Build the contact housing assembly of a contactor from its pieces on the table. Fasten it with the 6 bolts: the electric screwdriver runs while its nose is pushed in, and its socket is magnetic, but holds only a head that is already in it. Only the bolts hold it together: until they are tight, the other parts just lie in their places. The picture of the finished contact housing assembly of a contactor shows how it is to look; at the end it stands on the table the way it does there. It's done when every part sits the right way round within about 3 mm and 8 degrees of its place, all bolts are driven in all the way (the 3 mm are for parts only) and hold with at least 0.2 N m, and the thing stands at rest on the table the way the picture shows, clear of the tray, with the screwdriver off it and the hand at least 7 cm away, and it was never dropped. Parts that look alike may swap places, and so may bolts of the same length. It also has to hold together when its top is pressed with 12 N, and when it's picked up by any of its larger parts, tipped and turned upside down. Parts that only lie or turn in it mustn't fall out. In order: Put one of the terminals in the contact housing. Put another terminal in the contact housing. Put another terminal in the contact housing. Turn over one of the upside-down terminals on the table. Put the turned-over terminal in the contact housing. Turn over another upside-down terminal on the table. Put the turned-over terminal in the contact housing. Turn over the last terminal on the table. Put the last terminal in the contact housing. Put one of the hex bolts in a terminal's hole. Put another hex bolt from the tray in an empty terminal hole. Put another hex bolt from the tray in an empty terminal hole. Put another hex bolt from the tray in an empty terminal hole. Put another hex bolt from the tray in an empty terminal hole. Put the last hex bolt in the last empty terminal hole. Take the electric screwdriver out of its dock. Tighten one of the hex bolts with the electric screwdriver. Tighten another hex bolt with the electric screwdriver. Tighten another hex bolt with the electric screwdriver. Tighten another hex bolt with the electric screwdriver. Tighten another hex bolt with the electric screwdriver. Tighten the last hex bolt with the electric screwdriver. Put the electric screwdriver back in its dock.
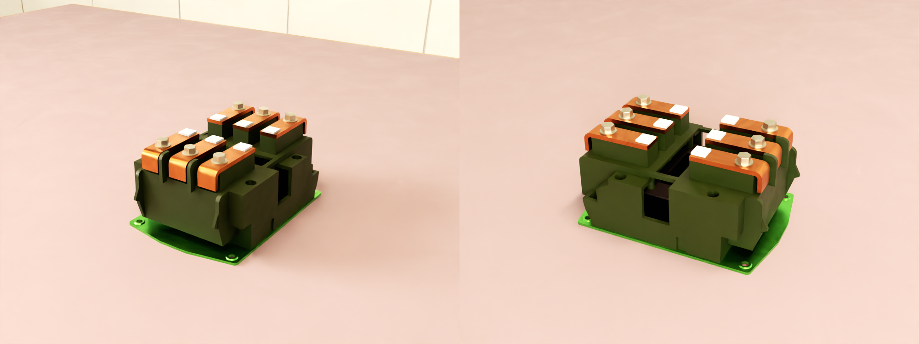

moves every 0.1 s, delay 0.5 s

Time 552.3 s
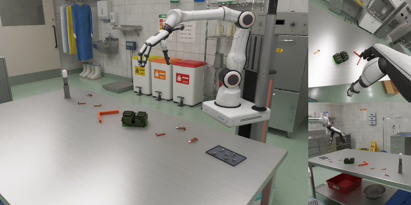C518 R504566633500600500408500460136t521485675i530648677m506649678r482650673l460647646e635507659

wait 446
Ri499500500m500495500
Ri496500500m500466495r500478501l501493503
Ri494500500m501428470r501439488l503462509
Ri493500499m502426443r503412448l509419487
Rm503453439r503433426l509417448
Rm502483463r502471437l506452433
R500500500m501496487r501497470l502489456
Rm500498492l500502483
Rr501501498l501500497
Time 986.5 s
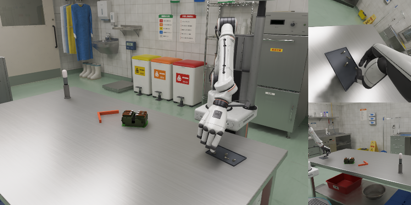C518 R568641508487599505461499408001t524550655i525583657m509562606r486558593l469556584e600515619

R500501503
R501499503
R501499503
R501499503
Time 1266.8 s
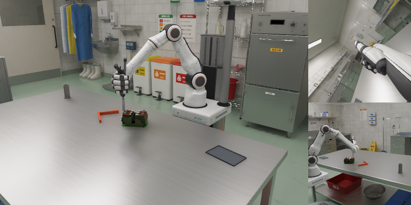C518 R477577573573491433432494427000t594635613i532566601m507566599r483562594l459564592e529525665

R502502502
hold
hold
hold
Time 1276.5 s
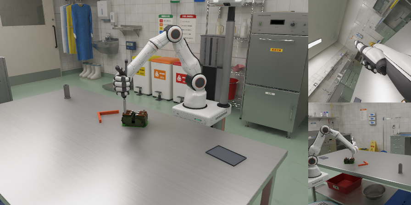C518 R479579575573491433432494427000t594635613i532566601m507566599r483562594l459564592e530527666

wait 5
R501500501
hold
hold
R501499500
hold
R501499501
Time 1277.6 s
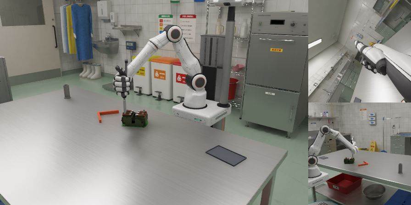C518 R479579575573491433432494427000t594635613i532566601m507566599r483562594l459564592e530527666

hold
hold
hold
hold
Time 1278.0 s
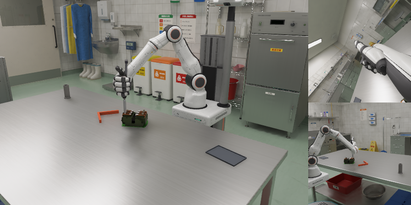C518 R479580575573490433432494427000t594635613i532566601m507566599r483562594l459564592e530527666

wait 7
R501499501
R501500501
hold
hold
hold
hold
hold
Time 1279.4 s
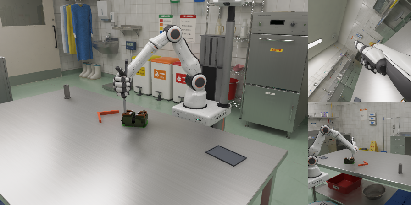C518 R479580575573491433432494427000t594635613i532566601m507566599r483562594l459564592e530527666

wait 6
R501500501500500500500
R501501501
R501502501499500499500
R501503500
R501504500
R501503500
hold
R501502501499500498500
hold
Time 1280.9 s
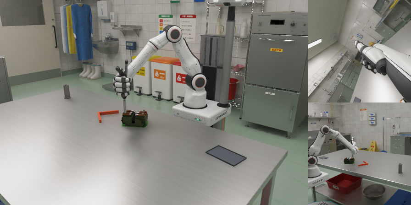C518 R479580575573490433432493427000t594635613i532566601m507566599r483562594l459564592e529527666

hold
R501503500
hold
R500503500
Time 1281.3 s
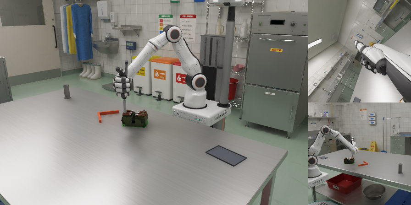C518 R479581575573491433432493427000t594635613i532566601m507566599r483562594l459564592e529527666

hold
hold
R501503501
hold
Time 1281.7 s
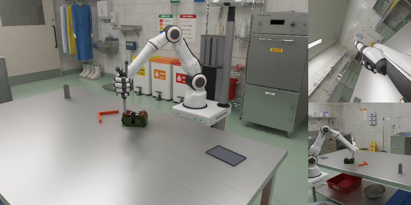C518 R479581575573490433432493427000t594635613i532566601m507566599r483562594l459564592e529527666

hold
R501503500
hold
hold
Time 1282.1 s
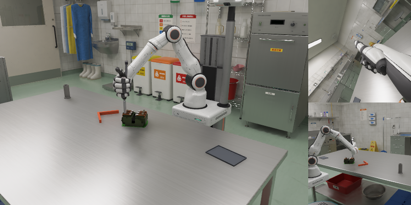C518 R479581575573490433432494427000t594635613i532566601m507566599r483562594l459564592e529527666

hold
R501503501
hold
hold
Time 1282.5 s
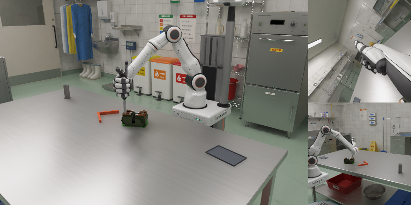C518 R479581575573490433432493427000t594635613i532566601m507566599r483562594l459564592e529527666

hold
hold
R501503500
hold
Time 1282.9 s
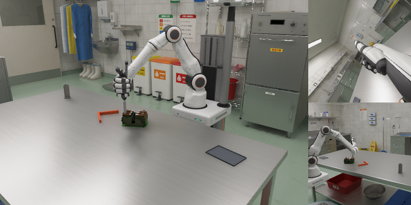C518 R479582575573491433432493427000t594635613i532566601m507566599r483562594l459564592e529527666

Rm501501497
R501503501498500498500
hold
Rl500500499
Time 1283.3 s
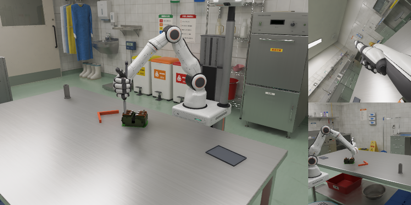C518 R479582575573490433432493427000t594635613i532566601m507566599r483562594l459564592e529528666

Rm500501496r500501497
R501503500
hold
hold
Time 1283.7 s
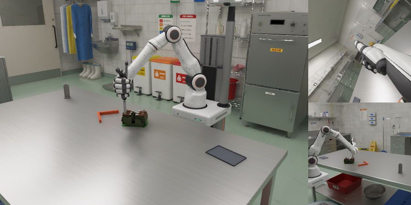C518 R479582575574490433432493427000t594635613i532566601m507565599r483562594l459564592e528528665

hold
hold
hold
hold
hold
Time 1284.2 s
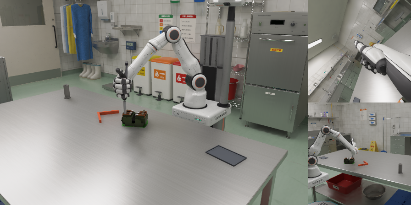C518 R479582575573490433432493427000t594635613i532566601m507566599r483562594l459564592e528528665

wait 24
R501501500499500498500
R501499500500500499500
R501495501
R500491501500500500500
R504486501501498500500
R513483501501496501500
R525486500501492501500
R536489500500487501500
R541493500500484501500
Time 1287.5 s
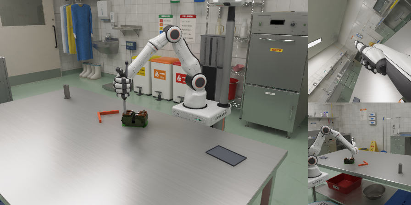C518 R479582575573491433432493427000t594635613i532566601m507566599r483562594l459564592e529527666

R541498499500483501500
R534501499500486501500
R525502500500489501500
R516503501500493501500
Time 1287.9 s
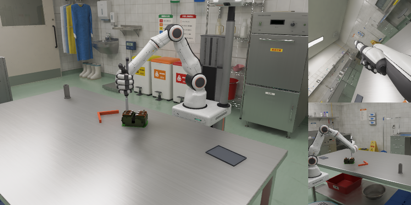C518 R484576575577491437437494423000t594635613i532566601m507566599r483562594l459564592e533525666

R509505501500496501500
R505504501
hold
R501499501500499501500
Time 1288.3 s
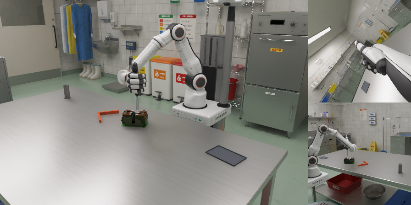C518 R503575576590491457456493410000t594635613i532566601m507566599r483562594l459564592e535524664

hold
hold
hold
hold
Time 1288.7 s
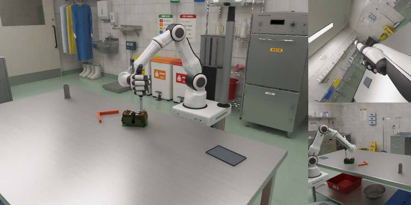C518 R506577576592491461460493408000t594635613i532566601m507566599r483562594l459564592e535525663

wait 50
R502500502
R503501503
R503501504
R504501504
R503501503
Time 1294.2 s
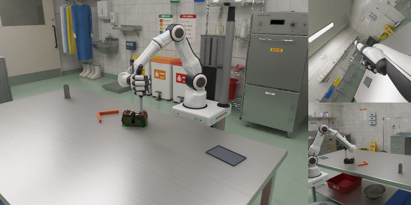C518 R506577576592491462461493408000t594635613i532566601m507566599r483562594l459564592e534525663

R502502502
hold
hold
hold
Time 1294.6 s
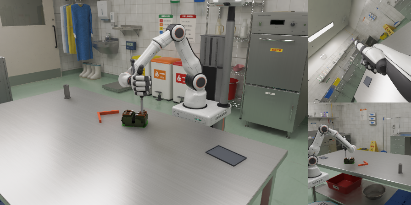C518 R507578577592491462461493408000t594635613i532566601m507566599r483562594l459564592e535525663

R501499501
hold
hold
hold
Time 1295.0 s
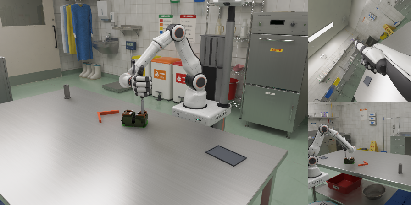C518 R508578578592491462461493408000t594635613i532566601m507566599r483562594l459564592e534525663

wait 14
R501500501e502504501
R501502501
hold
hold
hold
hold
hold
hold
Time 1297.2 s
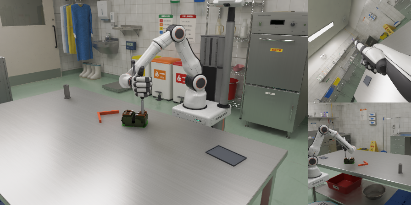C518 R508579578592491462461493408000t594635613i532566601m507566599r483562594l459564592e535526664

hold
hold
hold
hold
R501500501
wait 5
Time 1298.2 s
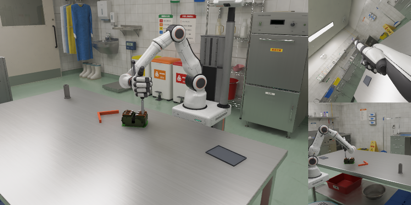C518 R508579578592491462461493408000t594635613i532566601m507566599r483562594l459564592e535526663

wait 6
R500500501
hold
hold
R501499501
hold
R500499501
hold
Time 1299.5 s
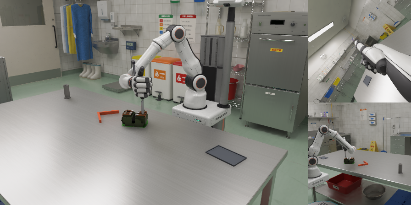C518 R508580578592491462461493408000t594635613i532566601m507566599r483562594l459564592e534526663

R500499502
hold
hold
hold
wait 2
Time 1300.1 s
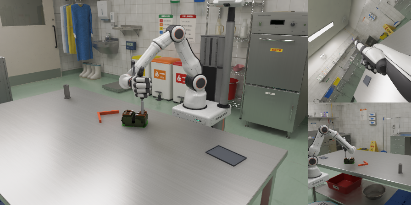C518 R508580578592491462461493408000t594635613i532566601m507566599r483562594l459564592e534526663

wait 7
R500500500
hold
R501499501
hold
hold
hold
hold
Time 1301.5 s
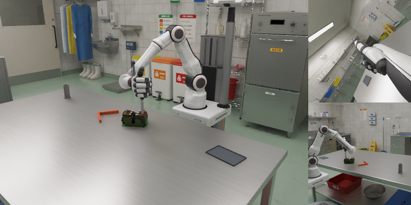C518 R507580578592491462461493408000t594635613i532566601m507566599r483562594l459564592e534526663

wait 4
R501500501500500500500
R501500501500500499500
R501502500500500499500
R501503500
R501504501500500498500
hold
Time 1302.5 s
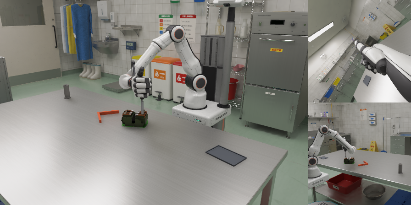C518 R508580578592491462461493408000t594635613i532566601m507566599r483562594l459564592e534526663

hold
hold
R501502500
hold
